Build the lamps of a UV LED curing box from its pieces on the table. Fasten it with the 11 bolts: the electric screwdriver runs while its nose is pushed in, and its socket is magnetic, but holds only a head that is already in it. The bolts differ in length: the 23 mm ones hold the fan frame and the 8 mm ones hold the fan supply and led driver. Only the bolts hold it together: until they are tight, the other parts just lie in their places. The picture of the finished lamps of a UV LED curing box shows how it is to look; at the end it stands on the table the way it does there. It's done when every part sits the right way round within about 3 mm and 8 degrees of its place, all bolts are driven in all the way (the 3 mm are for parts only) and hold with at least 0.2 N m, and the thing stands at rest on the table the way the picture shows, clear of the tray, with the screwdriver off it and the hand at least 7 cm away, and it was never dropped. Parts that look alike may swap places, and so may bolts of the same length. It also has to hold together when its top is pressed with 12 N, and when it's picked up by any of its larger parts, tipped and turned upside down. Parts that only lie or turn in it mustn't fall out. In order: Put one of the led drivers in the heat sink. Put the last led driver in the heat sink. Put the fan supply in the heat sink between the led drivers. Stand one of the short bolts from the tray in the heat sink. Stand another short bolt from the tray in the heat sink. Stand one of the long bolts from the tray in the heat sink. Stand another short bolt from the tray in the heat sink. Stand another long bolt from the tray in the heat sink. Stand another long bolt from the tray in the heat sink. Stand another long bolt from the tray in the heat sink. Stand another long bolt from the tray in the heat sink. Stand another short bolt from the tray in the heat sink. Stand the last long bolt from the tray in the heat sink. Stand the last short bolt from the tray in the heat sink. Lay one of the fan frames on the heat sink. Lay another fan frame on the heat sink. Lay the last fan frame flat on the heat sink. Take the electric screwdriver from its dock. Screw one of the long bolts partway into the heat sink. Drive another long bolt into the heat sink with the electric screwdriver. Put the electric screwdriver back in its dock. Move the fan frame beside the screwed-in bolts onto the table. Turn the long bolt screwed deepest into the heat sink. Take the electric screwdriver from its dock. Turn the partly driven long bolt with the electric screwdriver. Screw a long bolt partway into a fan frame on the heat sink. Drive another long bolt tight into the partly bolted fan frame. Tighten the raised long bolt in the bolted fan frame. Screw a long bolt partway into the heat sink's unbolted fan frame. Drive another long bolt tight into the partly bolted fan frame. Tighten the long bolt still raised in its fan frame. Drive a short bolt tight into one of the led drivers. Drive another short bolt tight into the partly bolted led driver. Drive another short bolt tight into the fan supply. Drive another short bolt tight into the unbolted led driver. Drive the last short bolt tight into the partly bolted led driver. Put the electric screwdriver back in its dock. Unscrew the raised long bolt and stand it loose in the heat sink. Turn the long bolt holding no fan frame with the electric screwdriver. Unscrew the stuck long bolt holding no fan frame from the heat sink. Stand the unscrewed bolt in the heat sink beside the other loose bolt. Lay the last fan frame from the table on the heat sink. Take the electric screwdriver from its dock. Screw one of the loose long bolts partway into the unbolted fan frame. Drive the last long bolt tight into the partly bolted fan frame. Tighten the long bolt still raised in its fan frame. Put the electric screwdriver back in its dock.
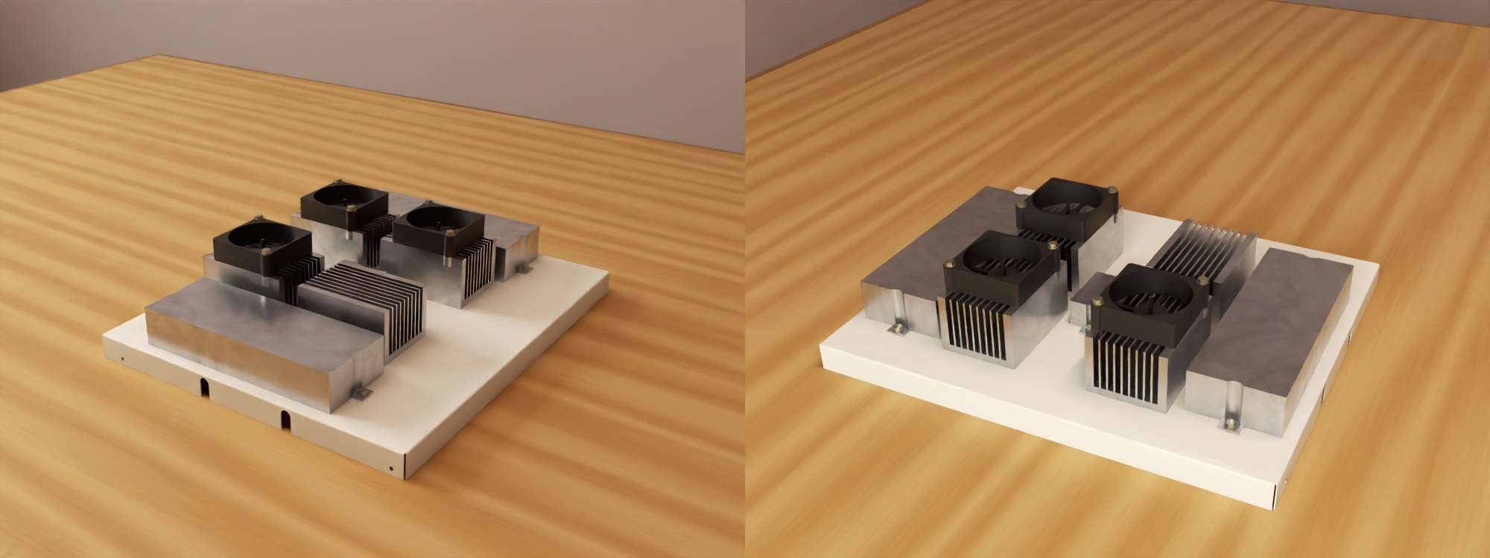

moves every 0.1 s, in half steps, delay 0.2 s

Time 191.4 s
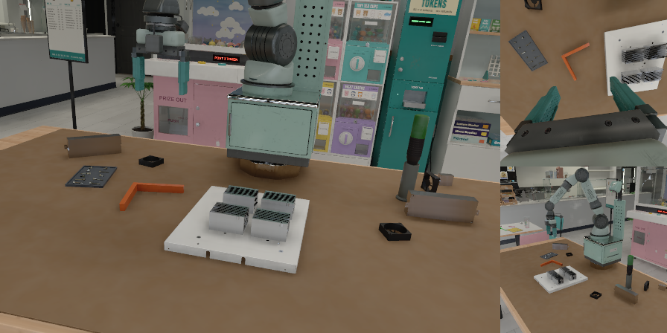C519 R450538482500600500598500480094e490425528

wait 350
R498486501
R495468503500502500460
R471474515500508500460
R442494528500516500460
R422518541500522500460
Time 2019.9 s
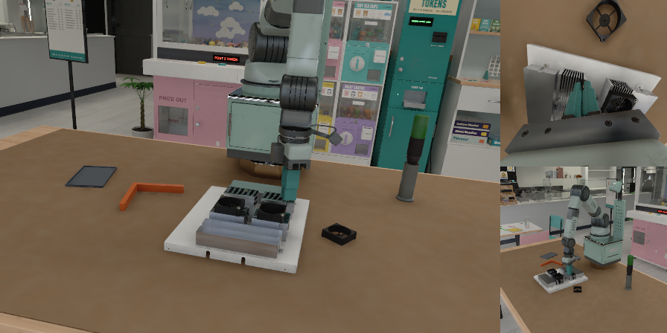C519 R526588457501600500522499402006e527452485

hold
hold
R497500499500498500500
hold
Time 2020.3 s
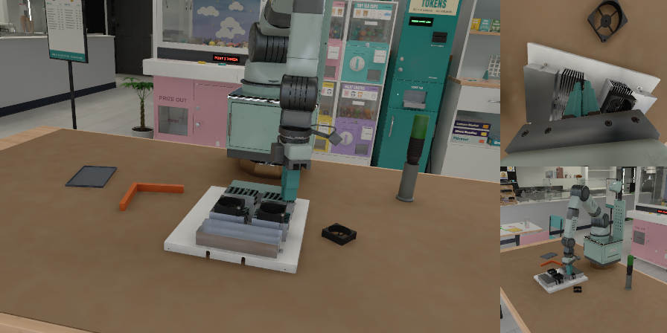C519 R526588457501600500524500403006e527452485

R498500501501498502500
R497500499501498502500
hold
R498500501498498501500
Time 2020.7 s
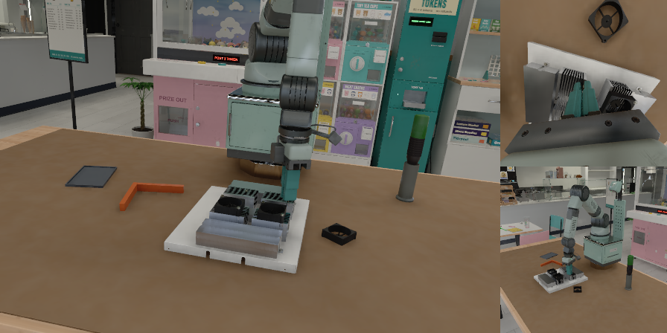C519 R526588457501600500525500403006e527452485

R498500501498496501500
hold
hold
R498500501500498500500
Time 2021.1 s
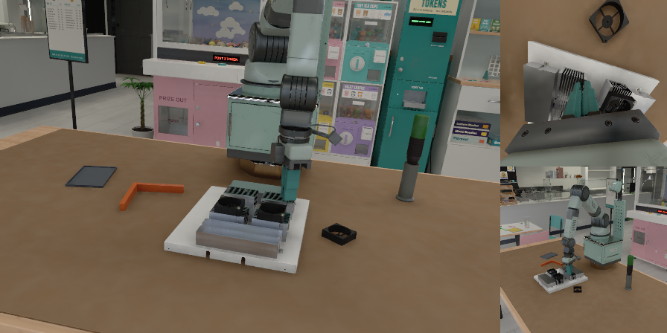C519 R526588457501600500527499404006e527452485

R498500501500496500500
hold
R498500501501498502500
R498500501501498502500
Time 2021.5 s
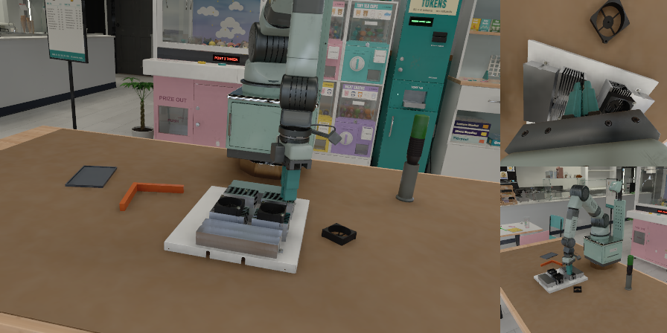C519 R526588457501600499529499404006e527452485

hold
R498500501500498500500
R498500501500496500500
hold
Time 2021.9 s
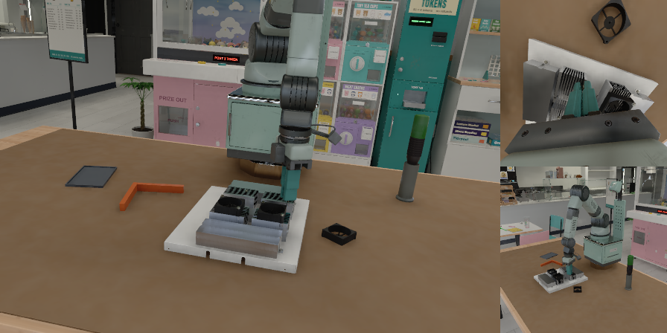C519 R526588457500600500530500405006e527452485

hold
R500500500501498502500
R500500500501496502500
hold
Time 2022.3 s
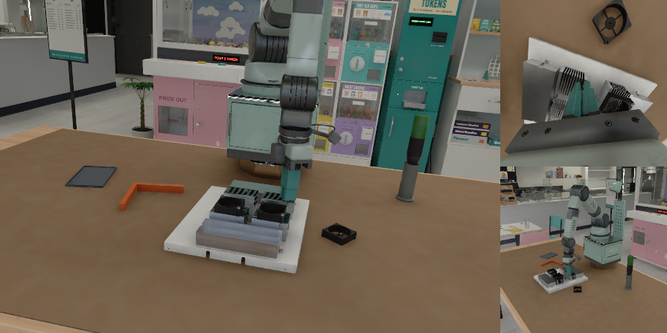C519 R526588457501600500532499405006e527452485

R498500501500498500500
R498500501500498500500
R498500501500496500500
hold
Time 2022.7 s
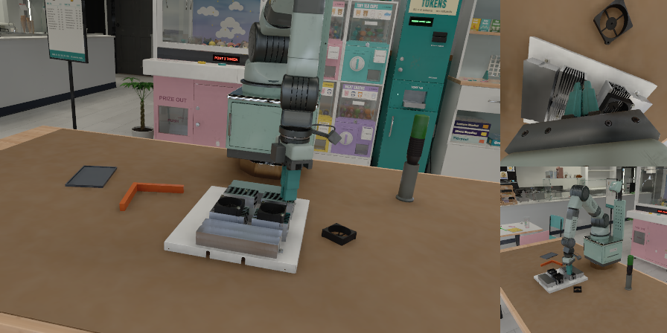C519 R526588457500600500533500406006e527452485

R498498501500498500500
R498498501500498500500
hold
R498500501500498500500
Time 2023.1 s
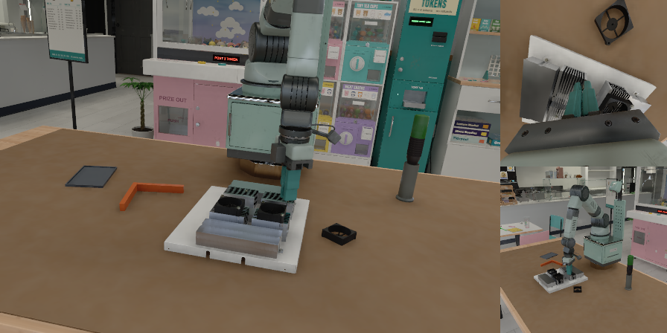C519 R526588456500600500535500406006e527452485

R498500501500498500500
R498498501500496500500
hold
hold
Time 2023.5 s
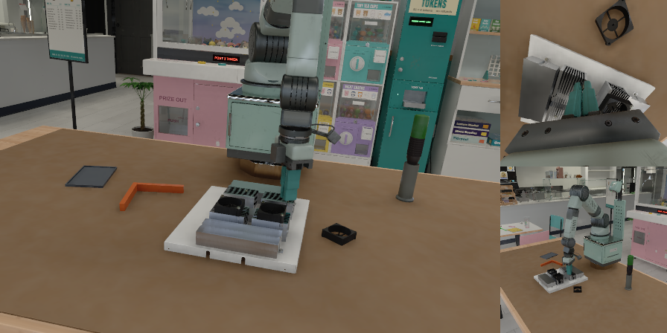C519 R526588456501600499537499407006e526452484

R498498501501498502500
hold
R498500501500498500500
R498498501500496500500
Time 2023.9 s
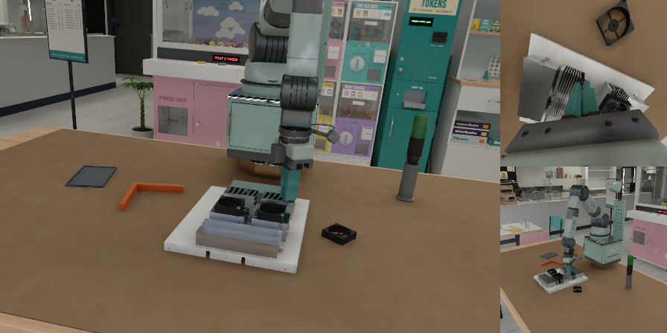C519 R526588456500600500538500408006e526452484

hold
R498500501
R498500501501498502500
hold
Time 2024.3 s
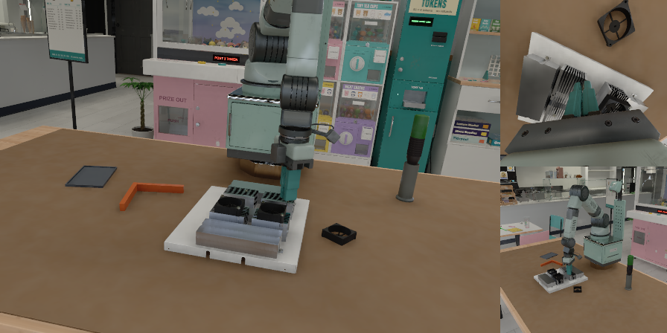C519 R526588456501600500540499408006e526452484

R498500501500496500500
hold
hold
R498500501501498502500
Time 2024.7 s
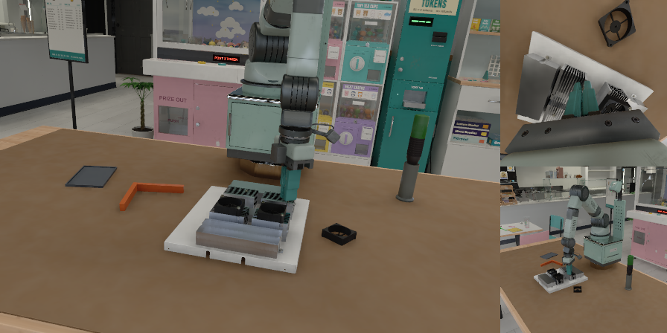C519 R526588456501600500542499409006e526452484

R498500501501496502500
hold
R498500501500498500500
R498500501500498500500
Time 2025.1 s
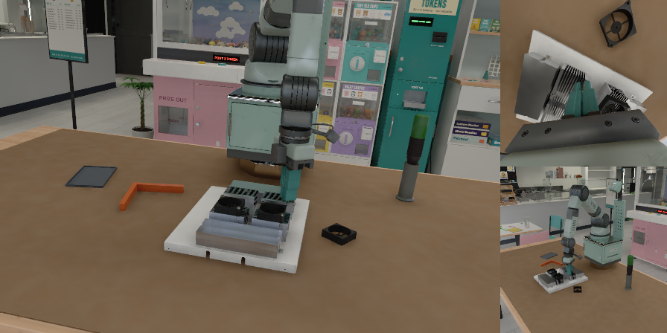C519 R526588456500600500544500410006e526452484

hold
hold
hold
hold
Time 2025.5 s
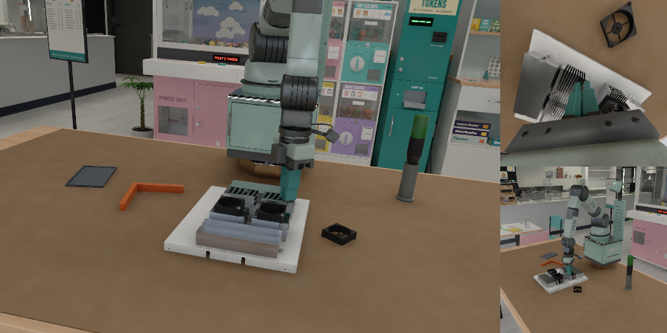C519 R526588456500600500544500410006e526452484

hold
R498500501500500500514
R498500501500500500504
hold
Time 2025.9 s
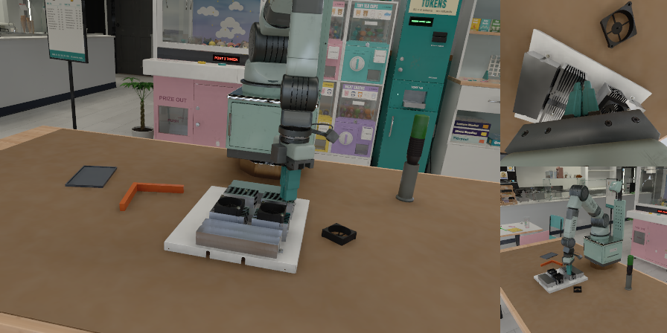C519 R526588456500600500545499410006e526452484

R500500500500508500500
R502500499500522500500
R502500499500530500500
R502500499500532500500
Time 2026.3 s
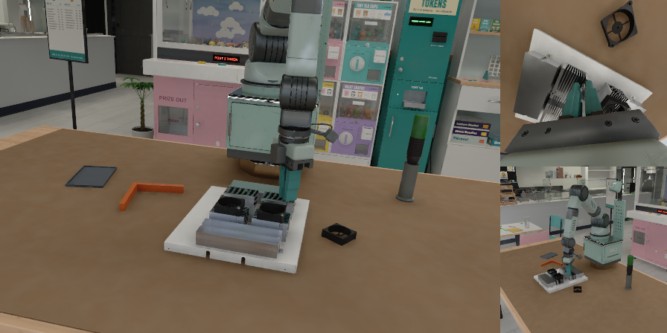C519 R526588457501600500541499409010e526452484

R501500502500532500500
R501500502500532500500
R500500500500524500500
hold
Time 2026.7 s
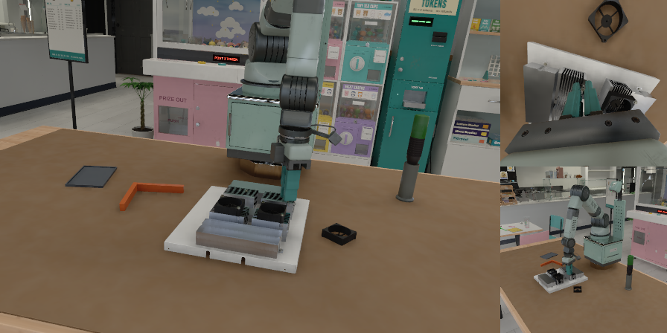C519 R526588457501600500519500402010e528452485

hold
R500500500500500500490
hold
hold
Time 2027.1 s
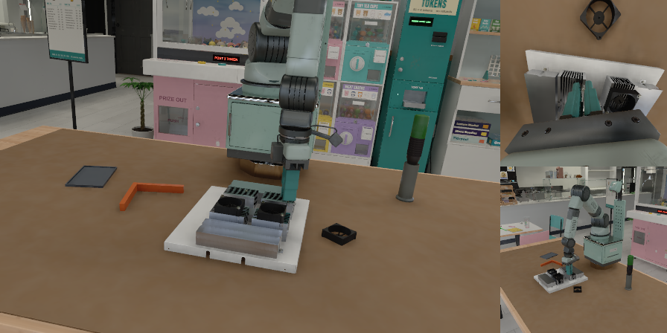C519 R526588457500600500511499401010e528452485

hold
hold
hold
hold
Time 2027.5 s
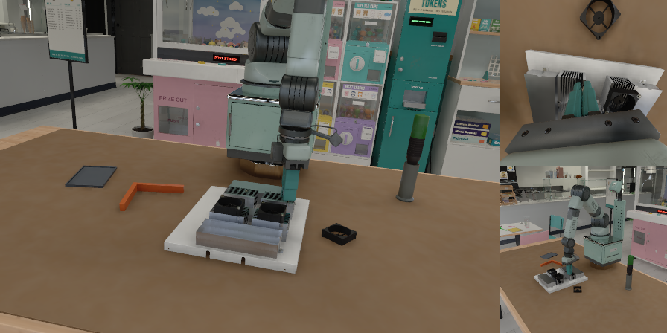C519 R526588457500600500511499401006e528452485

hold
hold
hold
hold
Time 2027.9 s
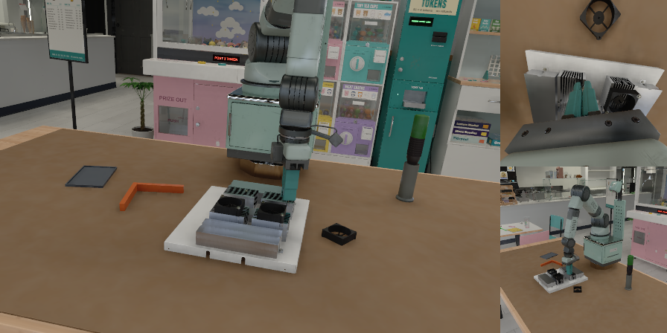C519 R526588457500600499511499401006e528452485

hold
hold
hold
R502500499501498502500
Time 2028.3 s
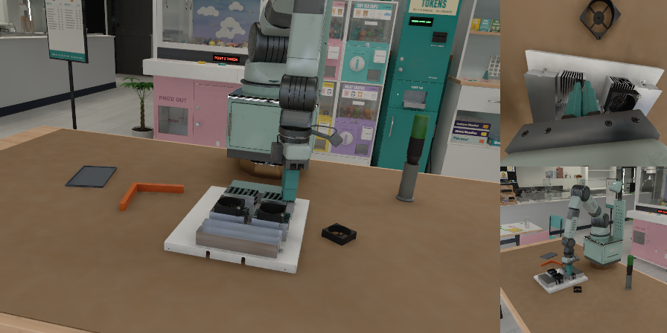C519 R526588457501600499511499401006e528452485

hold
R502500499500496500500
R503500501
hold
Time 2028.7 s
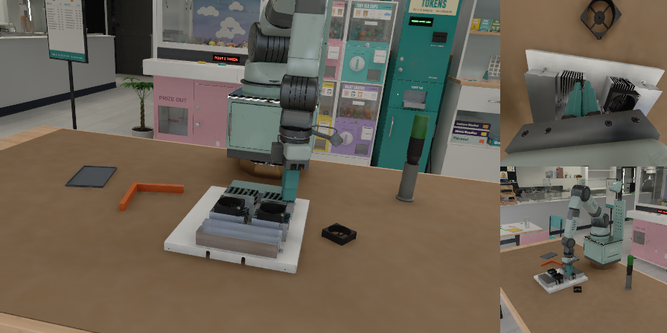C519 R526588457500600500512500401006e529452485

R501500502500498500500
R501500502500496500500
hold
R498500501
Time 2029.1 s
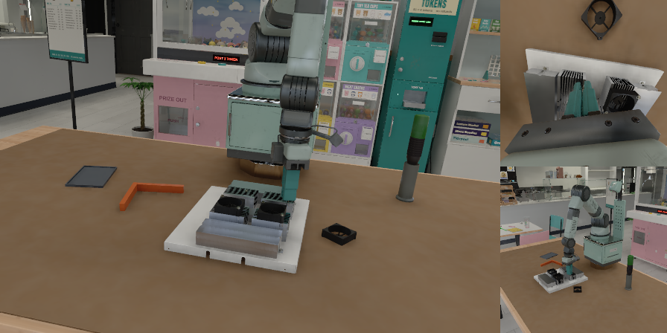C519 R526588457500600500514500401006e529452485

R498500501502498499500
R499500498502496499500
hold
R501500497500498500500
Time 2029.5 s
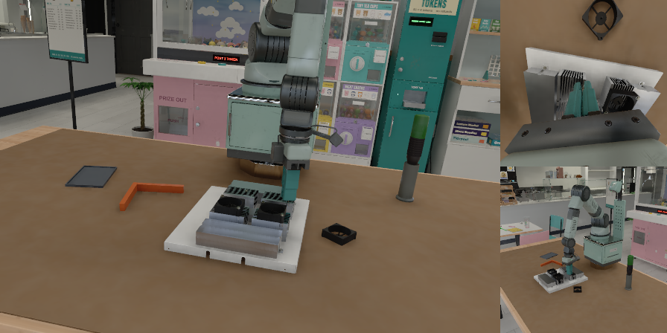C519 R526588457500600500516500401006e529452485

R501500497500498500500
R502500496500496500500
R502500499
R503500501497498499500
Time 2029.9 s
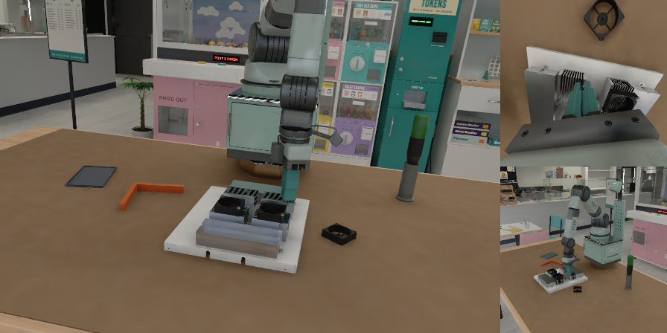C519 R526588457500600501517501402006e529452485

R501500502497498499500
R501500502500496500500
R499500503
hold
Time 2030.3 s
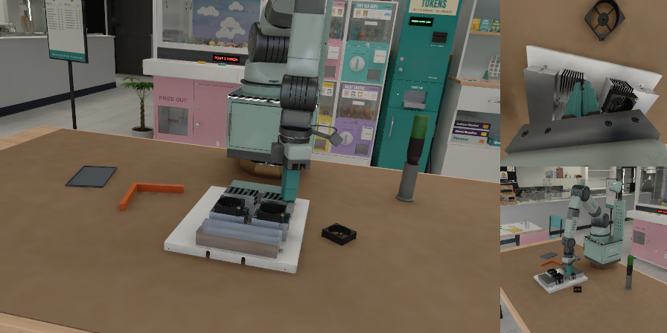C519 R526588457500600499519499402006e528452485

R498500501500498500500
R497500499
R499500498500496500500
R501498497
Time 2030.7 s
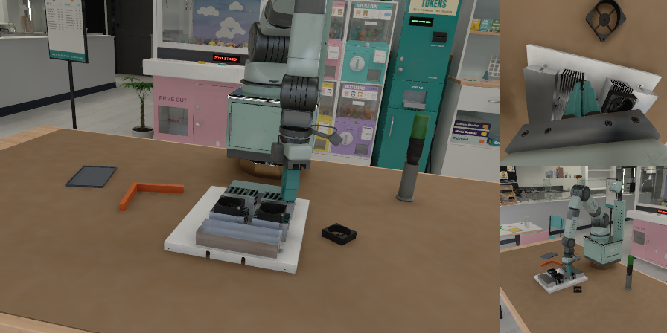C519 R526588457500600500521500402006e528452485

hold
R503500498500498500500
R503500498500496500500
R504498499
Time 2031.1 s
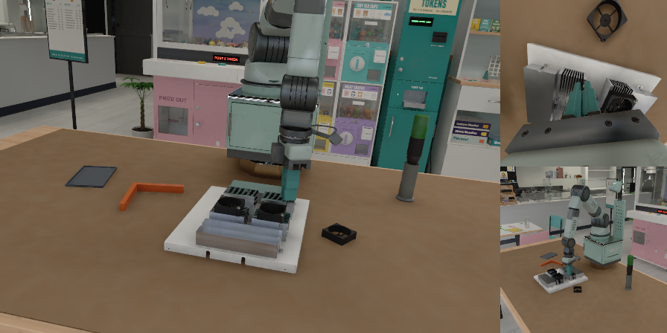C519 R526588457500600500523500403006e528452485

R503500501
R501500502499498498500
hold
R498500501500496500500
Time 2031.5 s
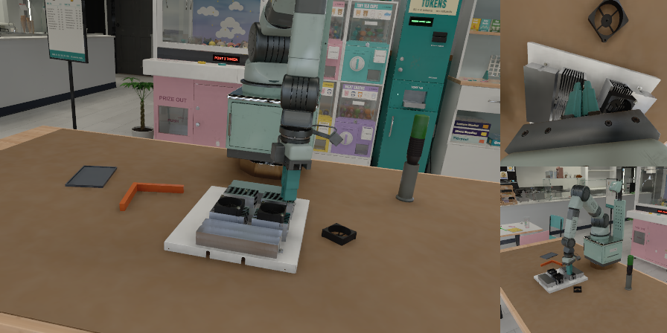C519 R526588457500600500524500403006e528452485

hold
R497500499
R497500499502498499500
R499500498
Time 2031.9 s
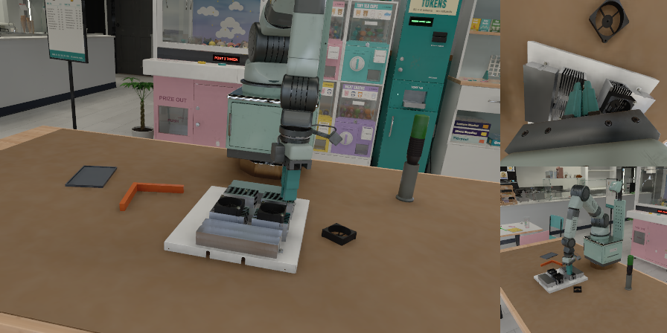C519 R526588457500600499526499404006e528452485

R500500500500498500500
R502500499500498500500
R503500501500496500500
hold
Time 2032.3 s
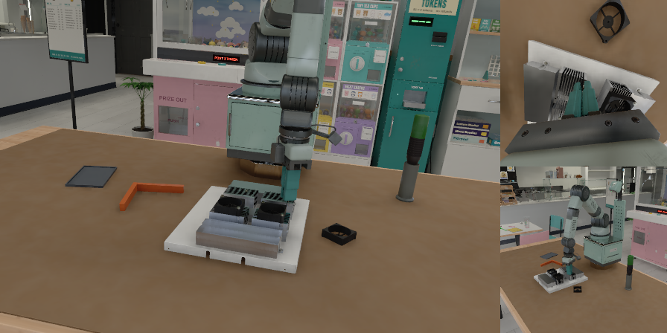C519 R526588457500600500528500404006e528452485

hold
R501500502500498500500
R499500503500496500500
R498500501
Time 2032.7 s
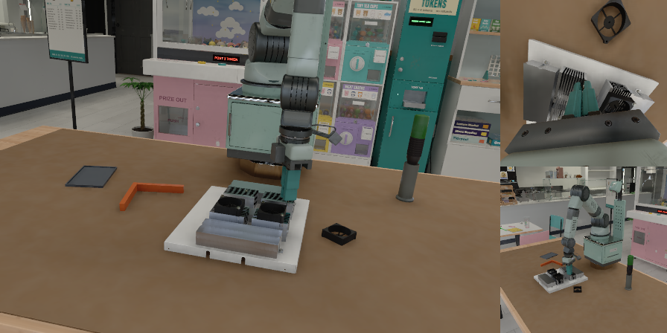C519 R526588457500600500529500404006e528452485

R498500501500498500500
R497500499500498500500
R499498498500496500500
hold
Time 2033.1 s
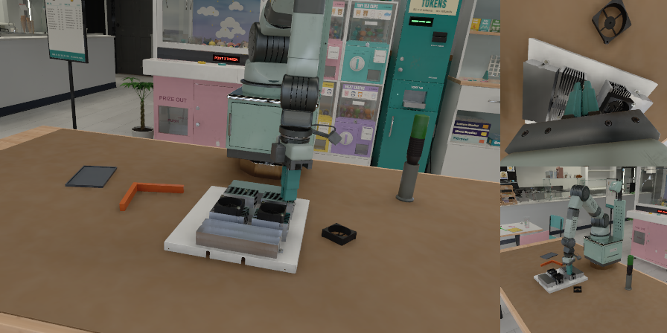C519 R526588457500600500531500405006e527452485

R501498497500498500500
R502500499500498500500
R502500499500498500500
R503500501500498500500
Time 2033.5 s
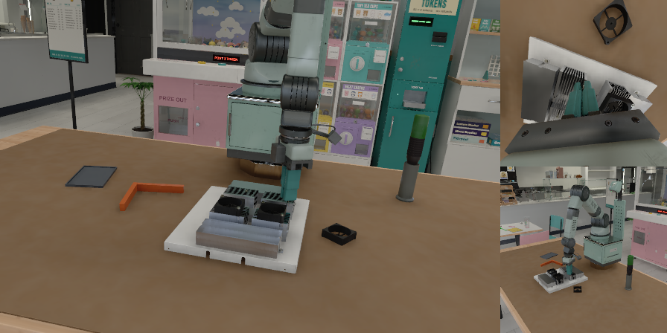C519 R526588457500600500533500406006e527452485

R503500501500498500500
R502500503500496500500
R501500502
R499500503
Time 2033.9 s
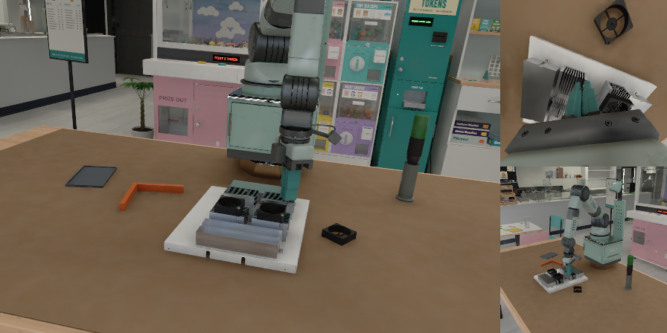C519 R526588457500600500534500406006e528452485

R498500501502498499500
R498500501502496499500
R499500498
R499500498500498500500
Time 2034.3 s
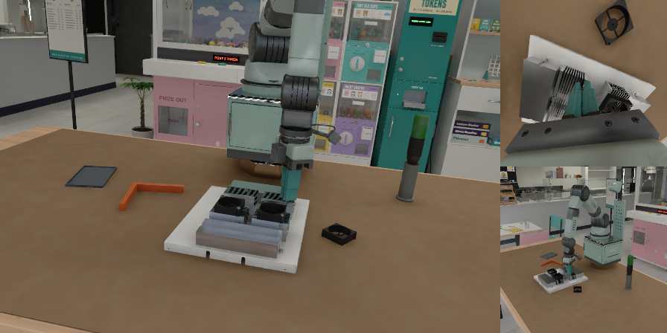C519 R526588457500600500536500407006e527452485

R501500497500498500500
hold
R502500499500498500500
R501500502
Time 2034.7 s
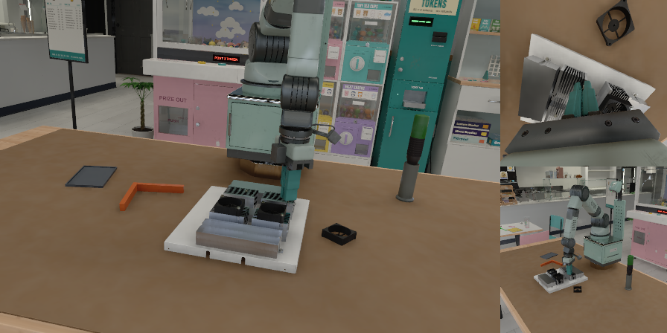C519 R526588457500600501538500407006e527452484

R501500502499496498500
hold
R499500503500498500500
R498500501500498500500
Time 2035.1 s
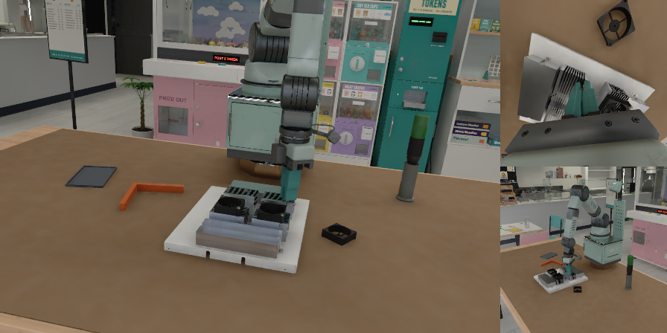C519 R526588457501600500540500408006e526452484

hold
R497500499501498502500
R499500498501496502500
R499500498500496500500
